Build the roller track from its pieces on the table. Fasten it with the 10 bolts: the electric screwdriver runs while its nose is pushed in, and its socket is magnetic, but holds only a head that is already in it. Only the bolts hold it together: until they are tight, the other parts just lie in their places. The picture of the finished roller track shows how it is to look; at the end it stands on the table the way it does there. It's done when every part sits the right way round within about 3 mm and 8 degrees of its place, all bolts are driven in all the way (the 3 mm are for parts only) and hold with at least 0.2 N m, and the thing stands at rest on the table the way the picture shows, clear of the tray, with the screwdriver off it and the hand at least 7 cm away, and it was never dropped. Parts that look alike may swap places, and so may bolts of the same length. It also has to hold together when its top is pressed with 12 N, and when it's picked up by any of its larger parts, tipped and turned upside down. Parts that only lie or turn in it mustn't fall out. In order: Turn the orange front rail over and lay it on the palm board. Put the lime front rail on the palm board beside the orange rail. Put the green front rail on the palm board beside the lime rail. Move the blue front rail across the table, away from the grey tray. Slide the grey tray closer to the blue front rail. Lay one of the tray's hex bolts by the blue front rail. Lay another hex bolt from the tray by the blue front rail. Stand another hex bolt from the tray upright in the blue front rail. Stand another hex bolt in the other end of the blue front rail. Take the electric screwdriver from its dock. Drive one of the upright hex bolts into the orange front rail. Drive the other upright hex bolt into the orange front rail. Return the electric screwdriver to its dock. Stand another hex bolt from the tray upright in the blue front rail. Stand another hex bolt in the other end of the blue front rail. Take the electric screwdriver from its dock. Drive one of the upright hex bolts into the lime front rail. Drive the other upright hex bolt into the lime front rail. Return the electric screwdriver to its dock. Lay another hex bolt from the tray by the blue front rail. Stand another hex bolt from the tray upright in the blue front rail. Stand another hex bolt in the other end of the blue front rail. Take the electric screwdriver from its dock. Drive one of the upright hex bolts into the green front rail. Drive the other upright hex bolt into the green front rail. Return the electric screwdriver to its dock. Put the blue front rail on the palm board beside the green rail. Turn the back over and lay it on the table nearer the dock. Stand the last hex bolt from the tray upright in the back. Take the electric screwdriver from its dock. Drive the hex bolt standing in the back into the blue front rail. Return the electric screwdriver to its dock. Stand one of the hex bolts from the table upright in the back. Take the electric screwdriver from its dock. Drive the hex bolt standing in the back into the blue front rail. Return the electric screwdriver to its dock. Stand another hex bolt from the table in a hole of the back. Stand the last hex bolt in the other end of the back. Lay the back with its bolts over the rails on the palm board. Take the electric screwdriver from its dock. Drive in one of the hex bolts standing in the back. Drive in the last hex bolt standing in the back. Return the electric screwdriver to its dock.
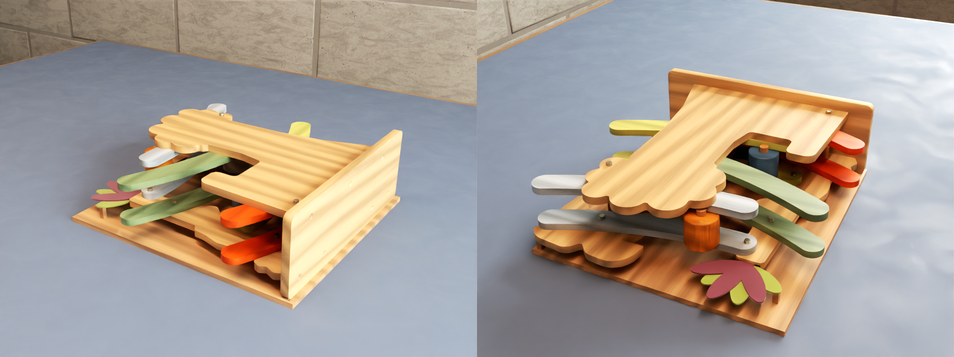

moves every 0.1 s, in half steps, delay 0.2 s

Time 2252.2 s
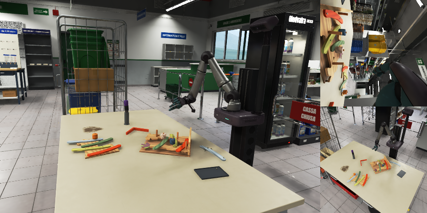C513 R520594663411542482498456410094t515493624i523601625m506601625r490540566l479539559e589500689

R430496545464528489500
R434496545464528489500t499502500i500498500m500497500
R438496548464526489500m500498500
R442496548463526487500t500502500i500498500m500498500
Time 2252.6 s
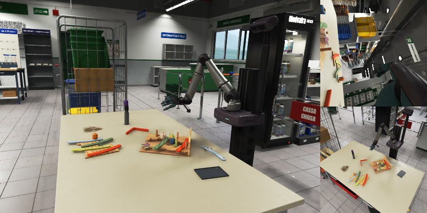C513 R507594672411544488480439423089t516495624i523599625m506599625r490540566l479539559e585504693

R445496548462526489500
R447494544462524489500t500502500i500498500m500498500e493520524
R448494542462524489500
R452496540463522487500t500502500i500498500m500497500
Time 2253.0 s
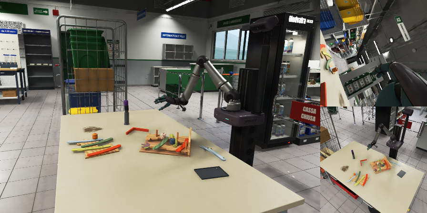C513 R496594680413548491465426443085t515497624i523597625m506597625r490540566l479539559e583508697

R452498540461522486500m500498500
R452500540461522486500t500502500i500498500m500498500
R452498540460522488500
R454496541460520488500t500502500i500498500m500498500
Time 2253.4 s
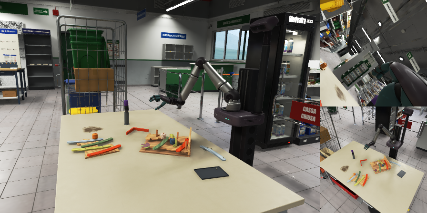C513 R488594686415552491454419463081t515499624i523595625m506595625r490540566l479539559e583510699

R458496539460520488500t500506500i500498500m500497500
R460498536460520488500t500502500i500497500
R462498532460520488500
R462498532460518488500t499500500m500499500
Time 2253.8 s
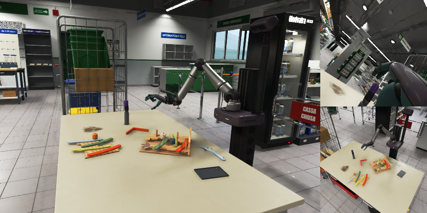C513 R479594694418556487444417493074t515503624i523592625m506592625r490540566l479539559e581513702

R464500534460518488500t500501500m500499500
R465500532460518488500i500499500m500498500
R466500530460520488500m500499500
R467498529459520490500
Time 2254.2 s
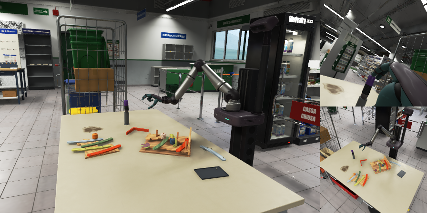C513 R473594699420558483440422516072t515503624i523591625m506591625r490540566l479539559e581515703

R468500527459520490500
R470500528459518490500
R469500525459518490500
R470500523459518490500
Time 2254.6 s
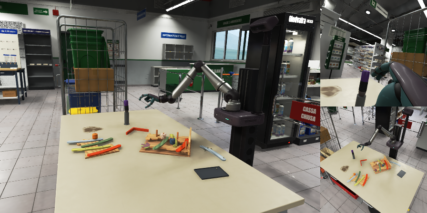C513 R466595705422558477438435544071t515504624i523590625m506590625r490540566l479539559e580517705

R469504518459520490500
R469506518459520490500
R467508514458520491500
R465508510459520492500
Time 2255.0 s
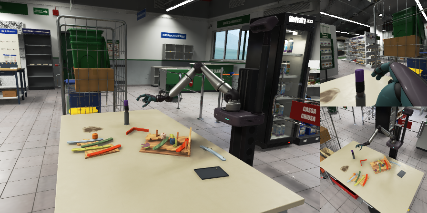C513 R461595708423557471440450563071t515504624i523590625m506590625r490540566l479539559e579519706

R461510508459522492500
R458512506459522492500
R455512504461522494500
R452514500464522493500
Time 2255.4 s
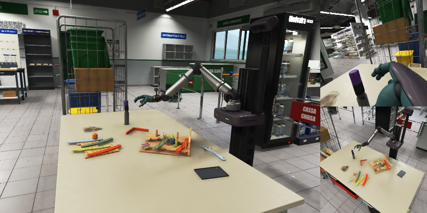C513 R454597710421552467448474581071t515504624i523590625m506590625r490540566l479539559e575522705

R456514495469518496500
R459512492475516498500
R471510493482512498500
R480504494489508498500
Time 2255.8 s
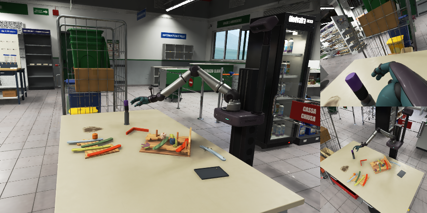C513 R446599710419548465457492590071t515504624i523590625m506590625r490540566l479539559e570525701

R491502496494504498500
R498500499
hold
hold
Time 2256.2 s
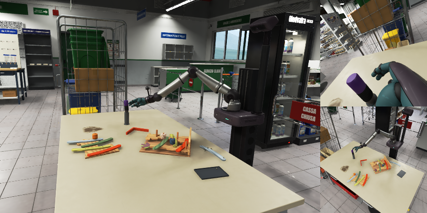C513 R441601709418545466462501592071t515504624i523590625m506590625r490540566l479539559e567528697

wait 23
R499498497
R494496494
R487496491
R476498489499500497500
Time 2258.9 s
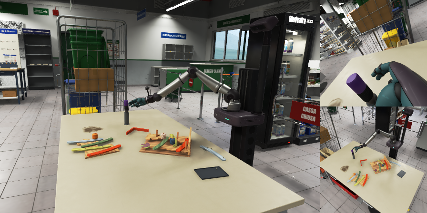C513 R441601709418545466462501592071t515504624i523590625m506590625r490540566l479539559e566528696

R466498487
R459498483501500496500
R457498481501500496500
R457498481501500496500
